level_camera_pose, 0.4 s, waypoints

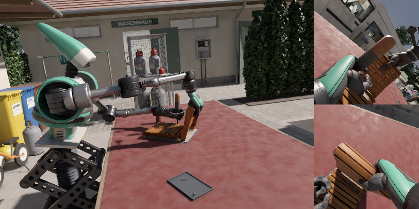R 160 338 1160, -42 87 25, 83 48 -27, 0, tips 28 37 124, 20 47 123, 5 46 124, -12 44 120, -27 84 110. L 103 365 1253, 26 8 -96, -97 0 -26, 1, tips 18 -35 106, 19 -60 108, 7 -43 75, -10 -40 66, -22 -39 60. Base. Camera 481, -2 22 97, 100 9 0
R540584540458587525583548473000t500500500i500500500m500500500r500500500l500500500 L526591563526508404403500474001t500500500i500500500m500500500r500500500l500500500 B500500500

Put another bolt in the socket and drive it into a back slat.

R540584540458587526583549473000t495545474i498482490m501489494r500498499l500501500 L526591563526508404403499474001i500501500m500500499r500500499l501500499
